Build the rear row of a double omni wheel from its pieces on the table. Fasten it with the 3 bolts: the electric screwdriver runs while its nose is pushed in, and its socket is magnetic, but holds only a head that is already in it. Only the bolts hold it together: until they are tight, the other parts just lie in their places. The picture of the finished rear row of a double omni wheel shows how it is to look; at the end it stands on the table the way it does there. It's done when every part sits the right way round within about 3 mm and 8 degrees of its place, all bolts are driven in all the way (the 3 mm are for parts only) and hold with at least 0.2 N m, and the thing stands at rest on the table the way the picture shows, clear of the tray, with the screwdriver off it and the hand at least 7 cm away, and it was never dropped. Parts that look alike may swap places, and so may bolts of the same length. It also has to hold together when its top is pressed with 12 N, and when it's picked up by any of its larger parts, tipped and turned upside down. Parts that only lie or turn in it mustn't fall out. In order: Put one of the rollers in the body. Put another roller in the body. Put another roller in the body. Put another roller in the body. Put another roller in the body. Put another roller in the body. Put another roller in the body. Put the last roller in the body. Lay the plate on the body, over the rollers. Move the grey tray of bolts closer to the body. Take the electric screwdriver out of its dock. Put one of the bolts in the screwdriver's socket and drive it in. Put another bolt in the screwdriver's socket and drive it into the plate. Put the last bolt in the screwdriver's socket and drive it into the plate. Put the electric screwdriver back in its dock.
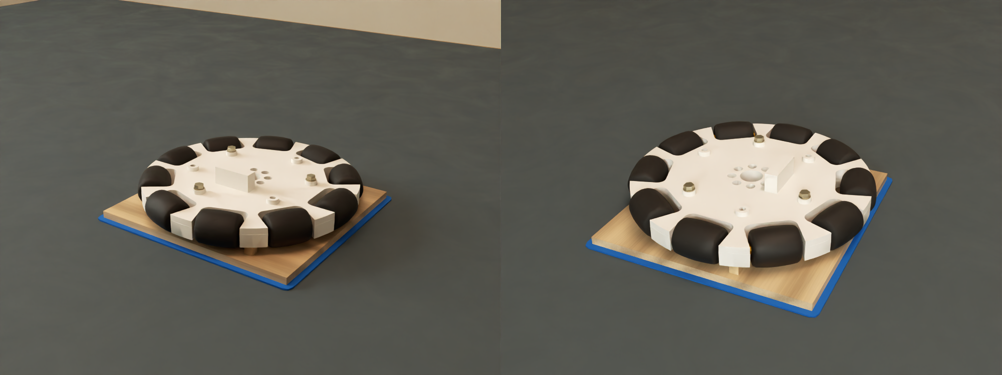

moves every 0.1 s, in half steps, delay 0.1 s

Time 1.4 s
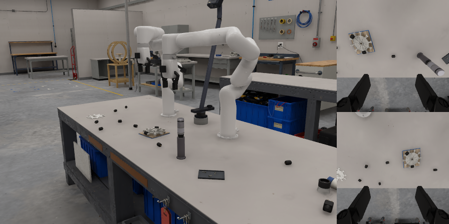C514 R458551739500600500555500417089e489508838 L500566656500600500555500417089e606512656

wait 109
R494502500500502500500 L498498494500498500500
R482506499500504500500 L493494484500494500500
R462514498500510500497 L484486465500488500497
R438524496500518500500 L473478442500480500500
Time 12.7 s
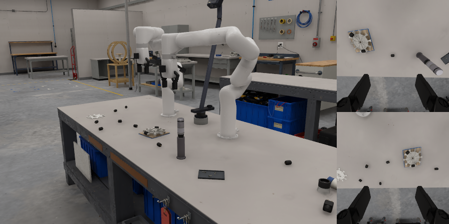C514 R455552738500600500553500415089e489508838 L499565653500600500558500418089e606512657

R420532501500526500494 L466472422500474500495
R407536507500530500500 L465470410500470500500
R405538517500532500497 L468470400500464500497
R408540527500530500500 L474476396500462500500
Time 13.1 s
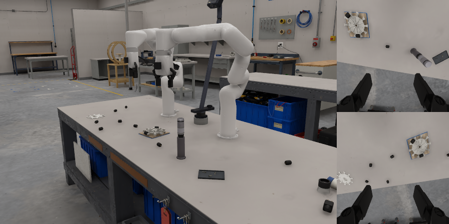C514 R437559739500600501536501407082e489506832 L492559636500600500573500432083e596508662

R408542537498532502500 L484480395500462500500
R415544545498534502497 L496486398500462500497
R423542556500534502494 L512492399498462502494
R426544566500534500500 L528500397498462502500
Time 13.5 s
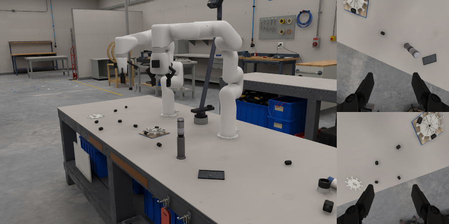C514 R418568748500600500512500401075e489506828 L490555614501600501590500456076e578506673

R438544569500532500500 L544510400500462500500e439514515
R439546581500532500497 L555520407500462500500
R447542581500530502495 L563522415500464502495e476508493
R449540587500530502500 L575526418500464500500
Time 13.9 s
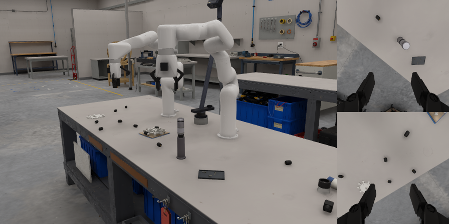C514 R405578764500600500488500401069e489506829 L499557593500600500598500482073e565508677

R453538591500530502497 L576532430500468500500
R457536592500530500500 L582530435498468500500
R463536590500530500500e499502512 L585528441498468500495e503500490
R467540592500530502497 L585530447500468500500
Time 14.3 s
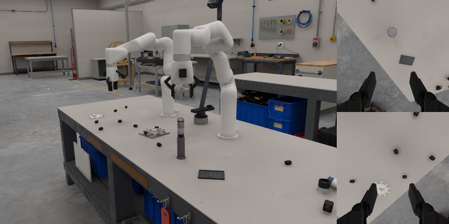C514 R395586784500600500466500406066e489506830 L516564578500600500600500507068e563509674

R473542593500530502494 L591532449500468500500
R479542593500530500500 L597534451498468500500e503502486
R487544595500530500500 L597536457498468500495
R492542598500530500500 L598534462500468500500
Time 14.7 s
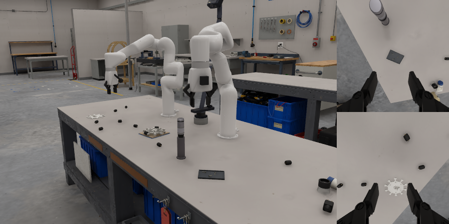C514 R390595804500600500445500416060e489506832 L536571567500600500595500531063e562510671

R496540600500530502495 L604532464500466500500e499504484
R498538600500530502500 L602534472498468500500
R503538596500530500497 L599534478498468500496
R504540598502530500500 L607532480500468500500e499504482
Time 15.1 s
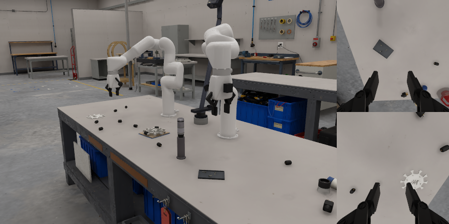C514 R389604825500600500428500431053e489506832 L558578560500600500585500553058e562510667

R508540599502530500500 L603530484500470500500
R513540597500530500500 L603532490498468500497
R514540599500530502495 L605534494498468500495e501506478
R512538599500530502500 L600542500500468500500
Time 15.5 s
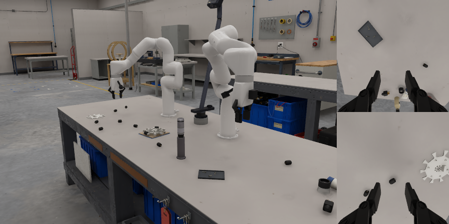C514 R392613846501600500414501449050e486506827 L581585557500600500569500572051e563511662

R515536597502530502497 L594548503500468500500
R515538595502528502500 L594552507498466500497e498512472
R520540599500530500500 L588556511498468500495
R521540591500528500500 L589564515500466498500
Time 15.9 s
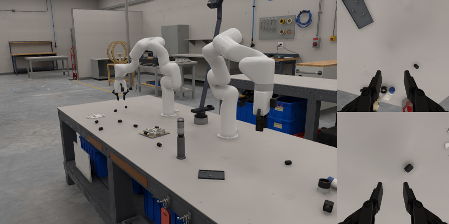C514 R395621868500600500405500469043e473509813 L601596558499600500550500587046e563514656

R523534593502528502496 L589566521498464498497
R521532587502526502500 L581572527498466500500e500518466
R516526573500522502500 L578572532498466500500
R513518551500516500500 L572576536498466500500
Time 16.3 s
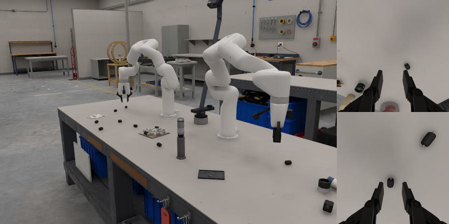C514 R400629887501600500401501489039e458515814 L620611563500600501526500597043e563517648

R506508528500508502500 L570574538498468498496
R500502508 L560572537498470498500e506522464
R502500502502502500503 L546562533498476500500
R500500498502500500503 L535544524498484500500
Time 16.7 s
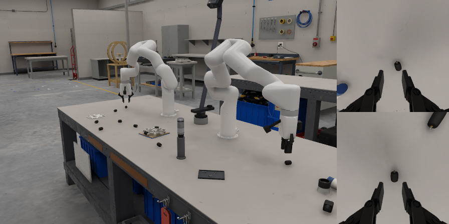C514 R402630892500600500400500494039e454517817 L634626571500600500503500600039e565522640

R500500500500500500503 L521522511498492500500
R502500500500500500503 L506510504
R498500498500500500496 L502502502
L498500500500500498500
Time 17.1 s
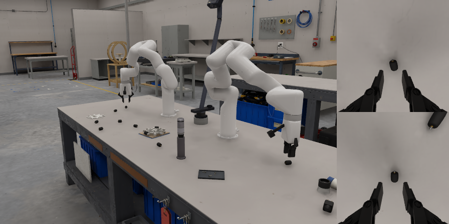C514 R402631892500600500400500494043e454517816 L638631573499600500497500600039e567523637

hold
hold
hold
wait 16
R500502500 L500502500500496500500
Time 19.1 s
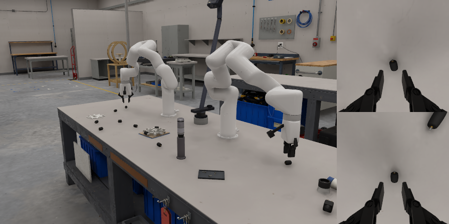C514 R401630892500600500400500495038e454517816 L637631573500600500497500600039e566524637

R498510500 L500508500500488500500
R496520500500498500500e482512497 L500516500500478500500
R494530500 L500524502500472500500
R496534500 L500528502500476500500
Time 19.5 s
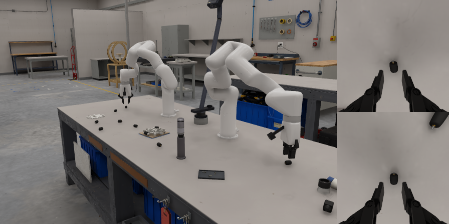C514 R401633892500600500400500494038e452519816 L637633573500600500486500599039e566525636

R500532500 L500530502e495518484
R500526498 L498528500500496500500
R500518500 L498522500
R500510500 L502512502
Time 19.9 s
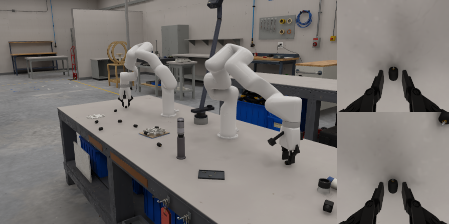C514 R401640892501600500400501494038e448522817 L637639573500600500477500597039e565528632

L502506502
hold
hold
R500500500500500500462 L500500500500500500461
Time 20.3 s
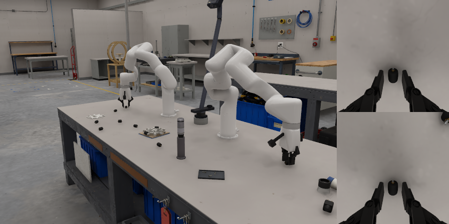C514 R400641892500600500400500494038e448522817 L637641574500600500477500597039e565529631

hold
hold
hold
hold
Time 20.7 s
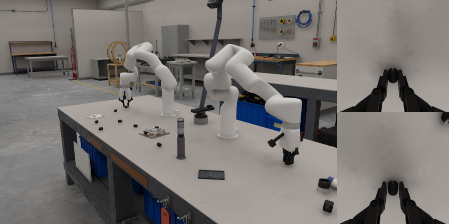C514 R400641891500600500400500494022e448522817 L637641574500600500477500597021e565529631

hold
hold
hold
hold
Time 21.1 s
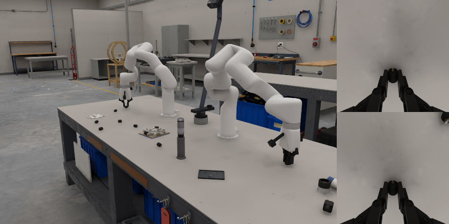C514 R400641891500600500400500494020e448522817 L637641574500600500477500597020e565529631

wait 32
R500496500
R500486500
R498470496
R493448484500498502500
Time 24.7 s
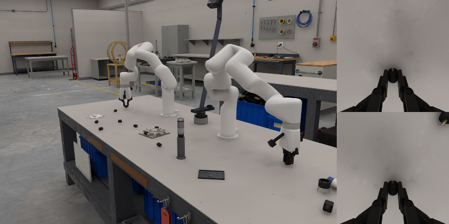C514 R400639892500600500400500494020e448522817 L637641574500600500477500597020e565529631

R484436469500498504500
R469456440e540476472
R461484412498500502500
R458498393500498502500
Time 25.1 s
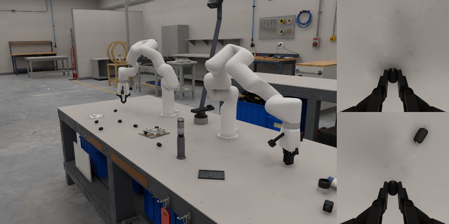C514 R396628882498600500400497493020e457516814 L638641574500600500477500597020e565529631

R462496400500500504500e528490468
R468500392
R478502395500500502500
R484500393500498504500
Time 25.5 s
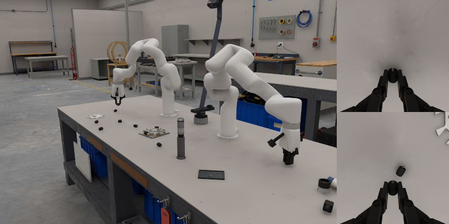C514 R388628860496600500400496493020e463513807 L637641574500600500477500597020e565529631

R488500389500498504500
R494500389500500504500e539488486
R498498388498500504500
R504498390498498504500
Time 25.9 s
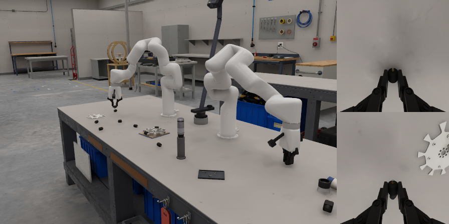C514 R386628836492600500401492492020e471511804 L637641574500600500477500597020e565529631

R506496388500498504500e534492494
R508498388500498504500
R510500388500500504500
R514502391498500504500e525500483
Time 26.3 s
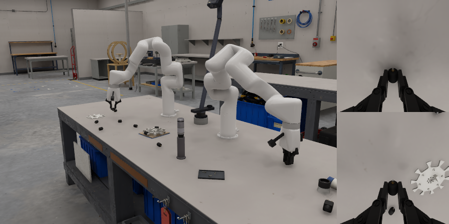C514 R387627812489599499401489492020e479509803 L637641574500600500477500597020e565529631

R518502389500498504500
R524500395
R530500396500498504500
R536500396e531502480
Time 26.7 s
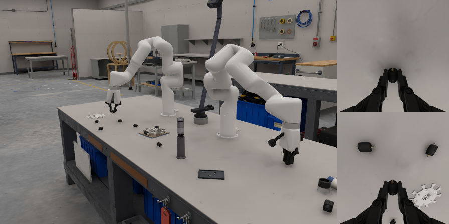C514 R392628789487599499401487491020e484509798 L637641574500600500477500597020e565529631

R540498402498500504500
R544498400498500504500
R551500405500500504500e541506476
R557502407500498504500
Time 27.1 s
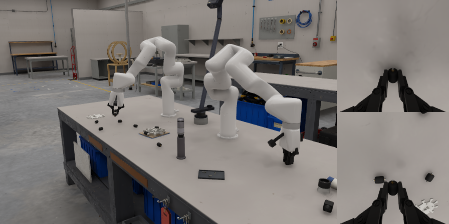C514 R401628767484599498402484491020e491509795 L637641574500600500477500597020e565529631

R565502408500498504500
R571500416
R575498416500498504500e557512487
R577498422
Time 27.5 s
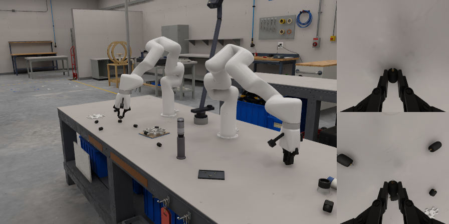C514 R415628748481598498402481490020e501511790 L637641574500600500477500597020e565529631

R578500426500500502500
R580500428500500504500
R584498431500498504500
R586498433500498504500e558520499
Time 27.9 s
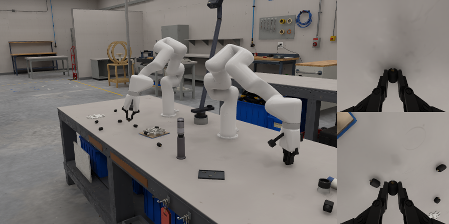C514 R432628732478597498403478490020e513514788 L637641574500600500477500597020e565529631

R588498435500500504500
R594500435
R591500441500500504500
R591500447500498504500
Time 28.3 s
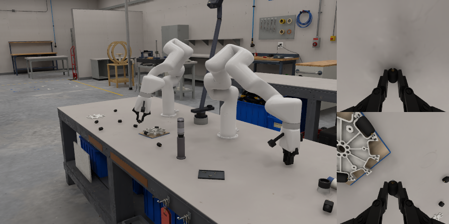C514 R451627718475597498404475490020e525518789 L637641574500600500477500597020e565529631

R599500456500498502500e547522515
R600500470500500502500
R604502476500498502500
R597504477500498504500
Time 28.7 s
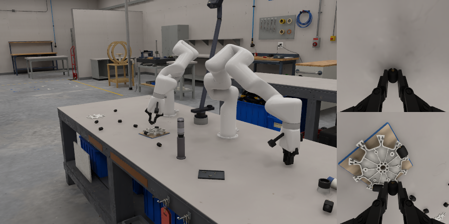C514 R473627709473596497404472489020e535522792 L637641574500600500477500597020e565529631

R587508479500500504500
R565518486502500504500
R541528490
R518532497500500502500
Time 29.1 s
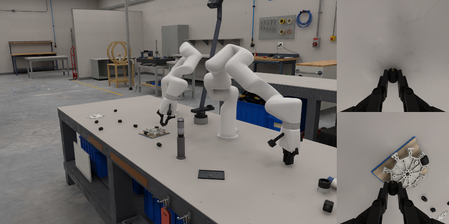C514 R489630705469595498406469488020e542527796 L637641574500600500477500597020e565529631

R508530498e515518491
hold
R498504500
hold
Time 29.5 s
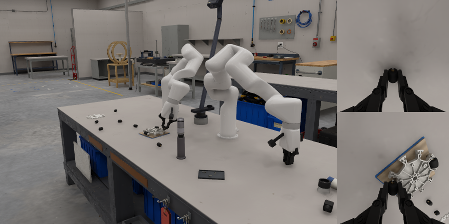C514 R491635705469595497406469489020e545530794 L637641574500600500477500597020e565529631

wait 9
R500502500
R500506500498500500500
R498510498
R498512498496500500500
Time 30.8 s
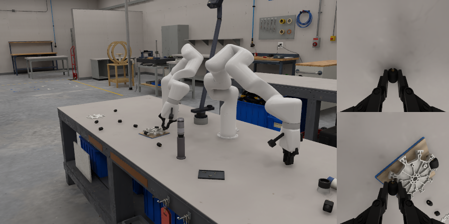C514 R491635705469595497406469489020e545530793 L637641574500600500477500597020e565529631

R498510498
R500510500
R500508500
R502506500
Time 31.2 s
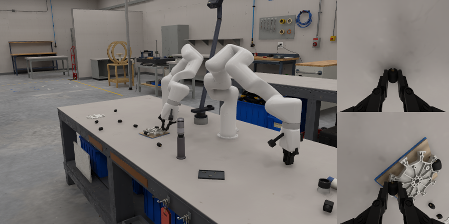C514 R490638705469595495406469489020e545531792 L637641574500600500477500597020e565529631

R500506500
hold
R500500500
hold
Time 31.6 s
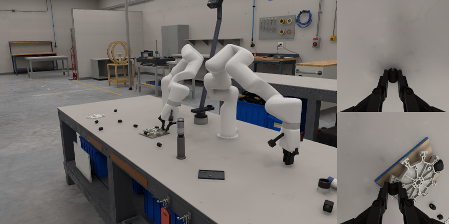C514 R490639705469595495406469489020e545531792 L637641574500600500477500597020e565529631

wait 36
R500500500500500500514 L500496500
R500500500500500500511 L500484500
R502496500 L496466502
R504484500 L488442505502502500500
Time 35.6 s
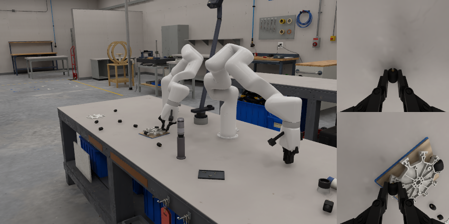C514 R490639705469595495406469489020e545531792 L637638574500600500477500597020e565528632

R504468500 L471430510504504498500e479468549
R504450500500502498500 L441436521504506498500
R488446503500504498500 L414452529506506500500e456470576
R455454511498506496500 L408458531506506500500
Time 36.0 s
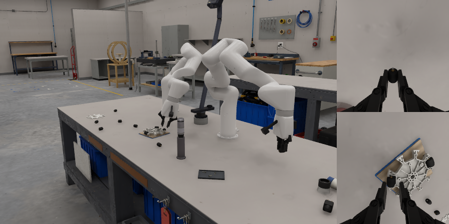C514 R491631705470595495405469490031e544528796 L628625577501600501480499598020e561521643

R421470524498508494500 L402458532506506500500e449488581
R400486528498510494500 L402460534506504500500
R402498530500508496500 L400460532506506500500
R400500536500506496500e465484480 L404460535506506500500e446516577
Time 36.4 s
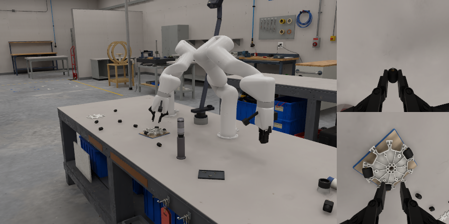C514 R477625709473596495404472495031e538523796 L610617583502600503484497599020e550518661

R399500542498506496504 L404458535504506500500
R403502547498508496500 L404458533504506500500
R409504551498508496500 L406460533506504500500
R409504555498508496500 L402458532506504500500
